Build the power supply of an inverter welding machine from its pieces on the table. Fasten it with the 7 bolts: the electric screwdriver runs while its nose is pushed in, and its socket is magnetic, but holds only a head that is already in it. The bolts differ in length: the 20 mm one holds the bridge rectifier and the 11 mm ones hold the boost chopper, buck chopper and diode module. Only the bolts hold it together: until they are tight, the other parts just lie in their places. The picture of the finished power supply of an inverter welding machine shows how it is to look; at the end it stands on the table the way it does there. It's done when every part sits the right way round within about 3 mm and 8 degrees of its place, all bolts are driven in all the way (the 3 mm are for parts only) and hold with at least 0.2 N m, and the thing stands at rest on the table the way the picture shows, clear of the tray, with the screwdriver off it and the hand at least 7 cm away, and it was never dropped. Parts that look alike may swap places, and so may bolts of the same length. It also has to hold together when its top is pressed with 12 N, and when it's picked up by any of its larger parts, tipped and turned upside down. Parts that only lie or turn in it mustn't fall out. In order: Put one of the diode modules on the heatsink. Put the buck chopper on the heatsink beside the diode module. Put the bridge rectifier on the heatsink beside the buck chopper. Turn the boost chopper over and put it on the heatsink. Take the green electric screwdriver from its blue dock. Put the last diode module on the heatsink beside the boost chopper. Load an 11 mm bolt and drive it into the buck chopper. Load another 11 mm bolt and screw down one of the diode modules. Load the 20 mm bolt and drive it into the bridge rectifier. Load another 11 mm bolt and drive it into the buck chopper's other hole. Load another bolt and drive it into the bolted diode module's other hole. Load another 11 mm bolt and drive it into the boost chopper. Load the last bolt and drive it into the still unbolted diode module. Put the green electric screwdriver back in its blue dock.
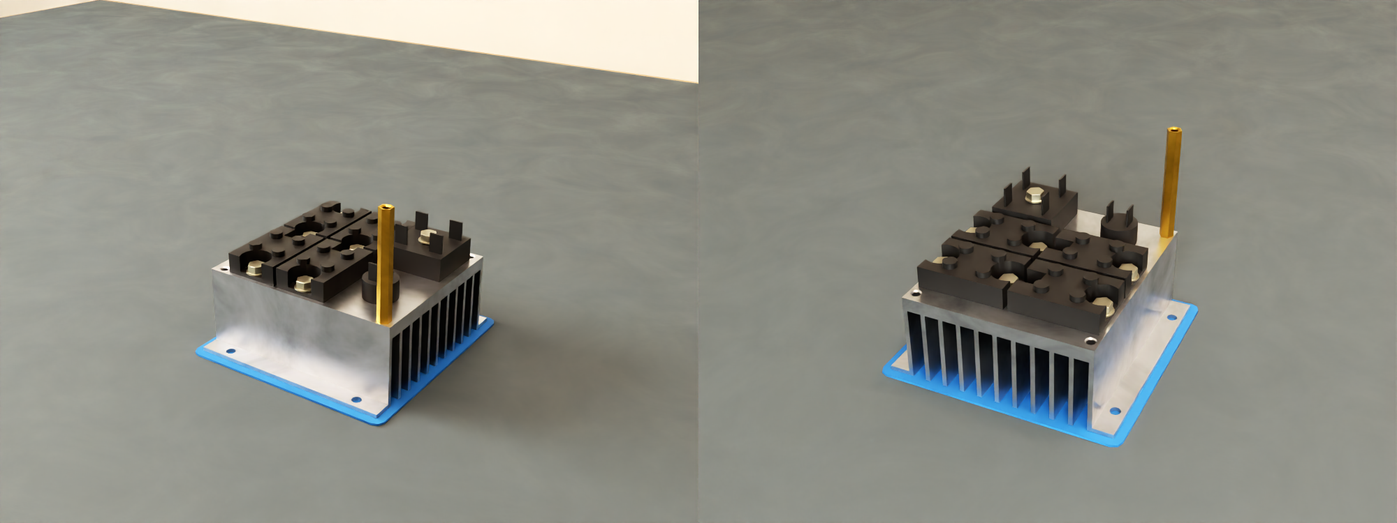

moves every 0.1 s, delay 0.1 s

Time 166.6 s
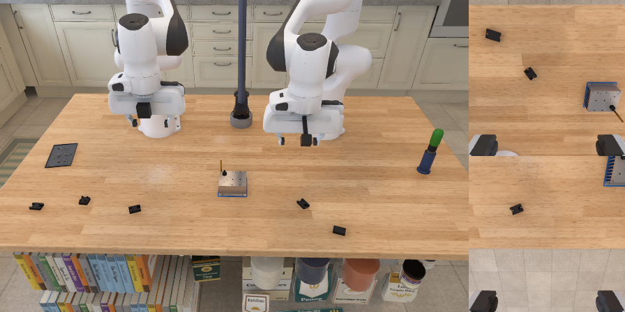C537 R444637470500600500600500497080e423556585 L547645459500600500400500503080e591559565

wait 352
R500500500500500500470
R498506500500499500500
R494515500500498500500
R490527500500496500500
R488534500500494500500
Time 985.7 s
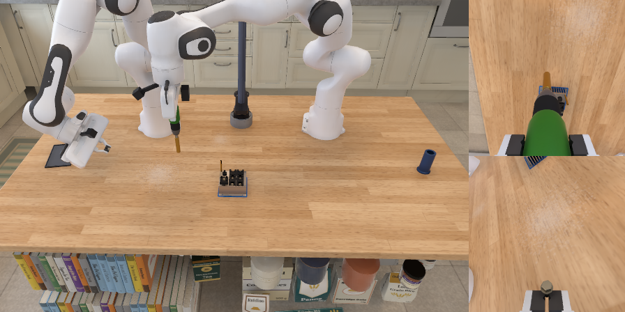C537 R392693517585553497469545416003e406567554 L457641490500600500495500600034e563578546

R547490480490496488500 L500499500
R547490480489496490500
R546490480488496491500
R545489479488496492500
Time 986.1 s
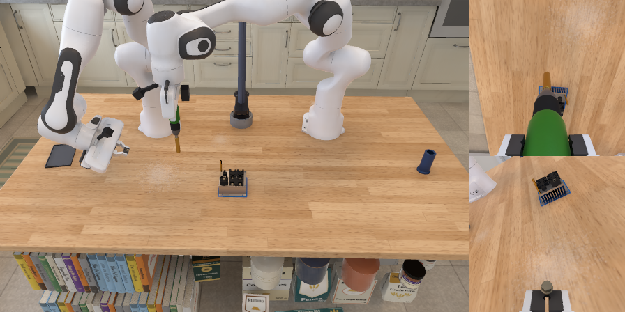C537 R415688508593536497484535408003e410567553 L457641490500600500495500600034e563578546

R545489479488497493500
R544490480487497494500
R544492481487497495500
R545493481487497496500
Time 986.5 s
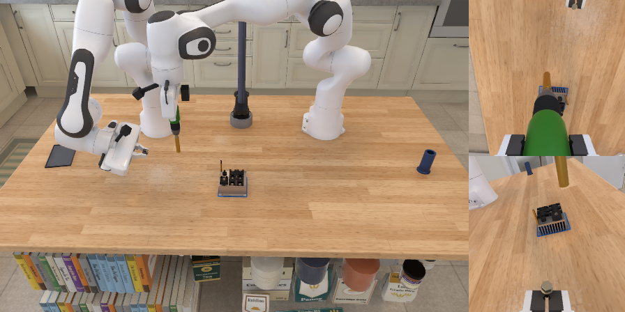C537 R433684499596527497492519402003e415567552 L457641490500600500495500600034e563578546

R544494482487498497500
R540497485489498499500
R534499488492499500500
R525500493
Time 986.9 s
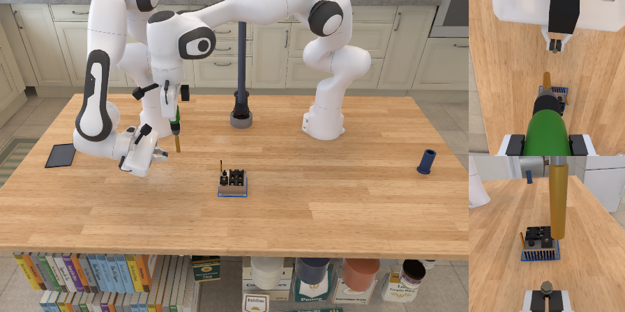C537 R451682492597523498497502400003e420567552 L457641490500600500495500600034e563578546

R516501496498501500500
hold
hold
hold
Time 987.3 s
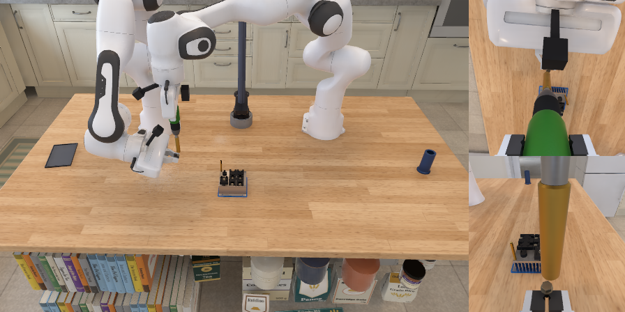C537 R456682491597523497497500400003e421567552 L457641490500600500495500600034e563578546

R500500500
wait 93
L500500500500499500500
L499501500500496500500
L498503501500494500500
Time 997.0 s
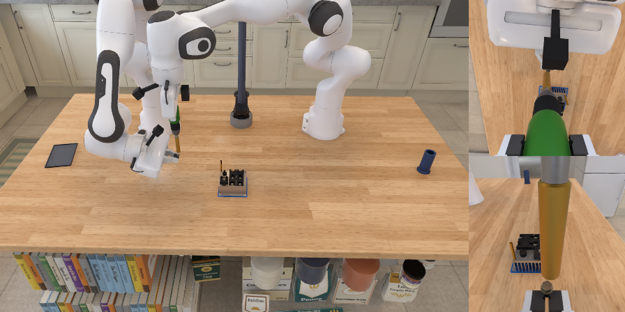C537 R456682491597523496496500400003e421567552 L457641490500600500494500600034e563578546

L498504502500492500500
L499505502500492500500
L500505501500494500500
L500504500
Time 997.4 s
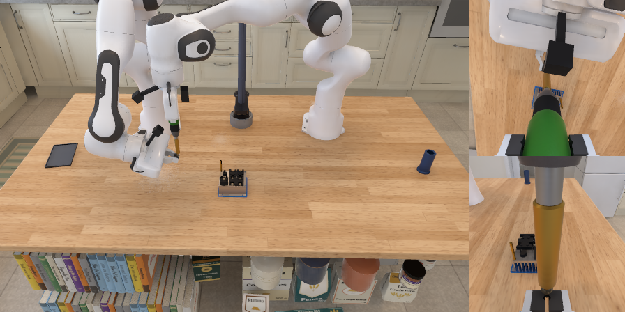C537 R456682491597523496496500400003e421567552 L456643491500600501484499599034e562578546

L499502500500501500500
L499501500500506500500
L499500500500511500500
L500500500500514501500
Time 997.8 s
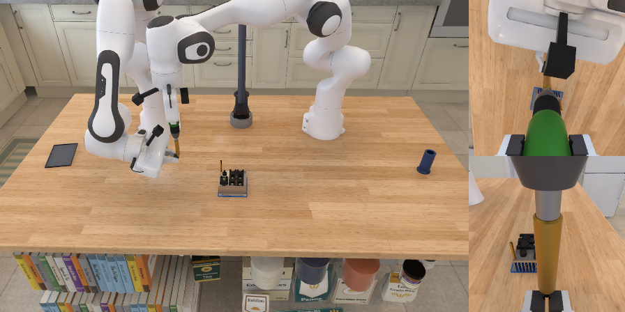C537 R456682491597523496496500400003e421567552 L456644491501600500487500599034e562578545

L500500500500515501500
L500501500500514501500
L499501500500513500500
L500500500500508501500
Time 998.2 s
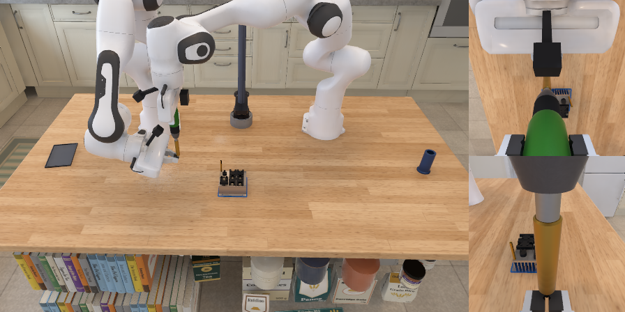C537 R456682491597523496496500400003e421567552 L456645491500600500509500600034e562579545

L500500501500501501500
L500501500500496501500
L500501500500494500500
L500500499500494500500
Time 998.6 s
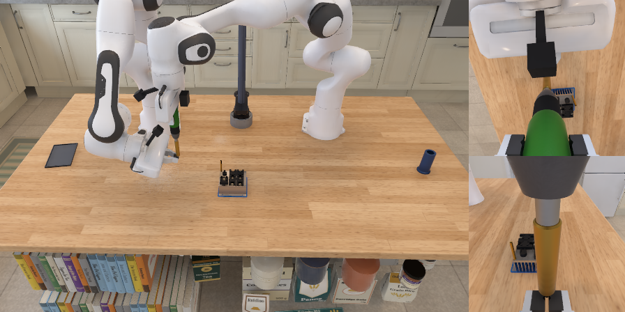C537 R456682491597523496496500400003e421567552 L456645491500600500510500600034e562578545

hold
hold
L500500500
hold
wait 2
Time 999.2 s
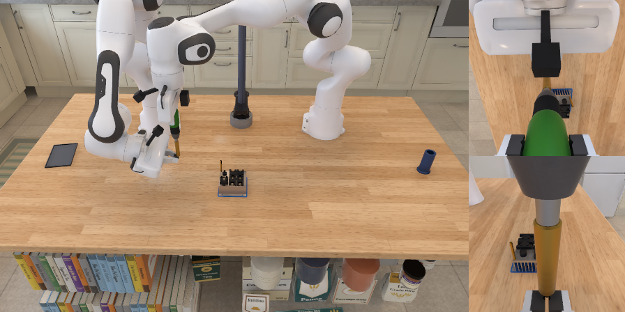C537 R456682491597523496496500400003e421567552 L456645491500600500506500600034e562578545

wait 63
R500500500500500500514
R500500500500500500510
hold
hold
hold
R500500500
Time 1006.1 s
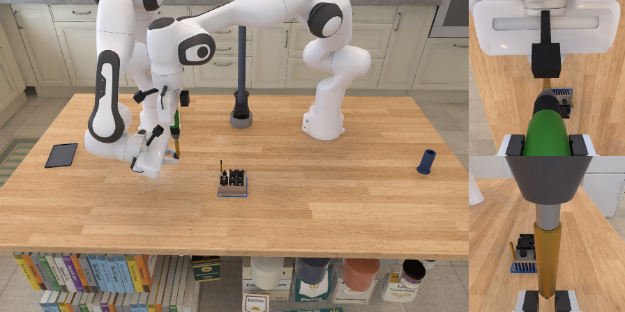C537 R456682491597523496496500400013e421567552 L456645491500600500506500600034e562578545

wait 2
R499500500 L500498500
R496500500 L501495500
R492499500 L503492501
R485498499500500503500 L512490504
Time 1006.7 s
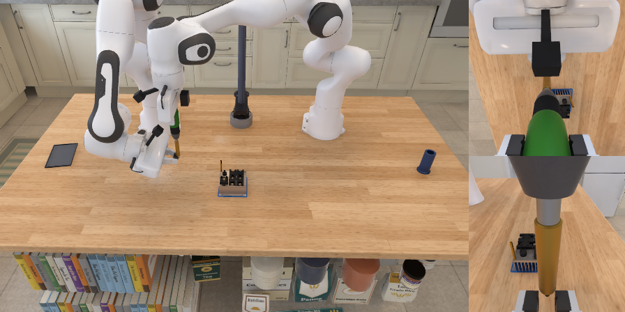C537 R456682491597523496496500400013e421567552 L456645491500600500506500600034e563578545

R480498499500500507500 L522491508
R477497497500500515500 L533495511
R477497497501499522500 L541503514
R478495495501499528500 L546512515
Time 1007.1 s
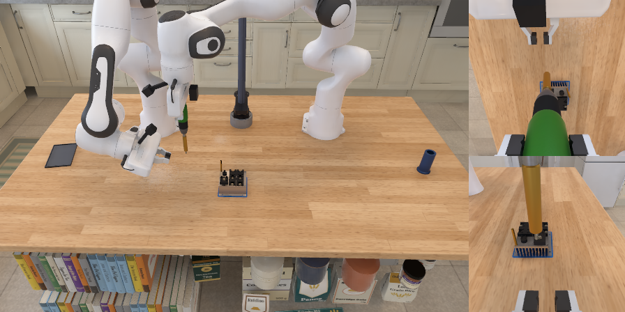C537 R448682491594534496496500400013e419564556 L465642494500600500506500600034e569571550

R478495494501500533500 L546521516
R479493492500500535500 L544525517
R479493491500500535500 L541527516
R478494491500500535500 L537529514
